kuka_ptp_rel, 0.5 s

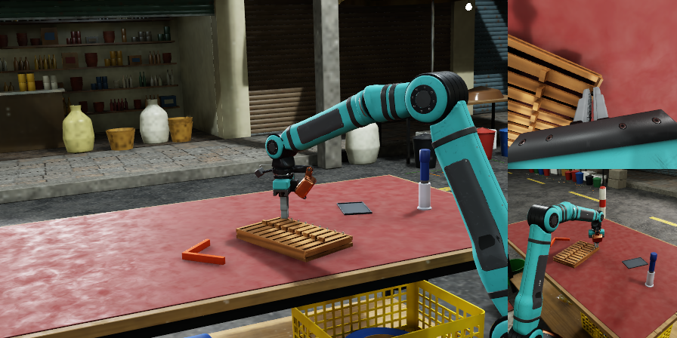R joints -12 19 92 -1 68 148, 815 155 45, 1 0 -100, 70 -72 1, 6. Base. Camera -666 1140 532, 85 -50 -19, -52 -85 -5

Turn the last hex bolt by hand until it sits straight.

PTP_REL {A1 -0.05, A2 0.07, A3 -0.12, A4 -0.14, A5 0.29, A6 11.25}
GRIP(14.0)
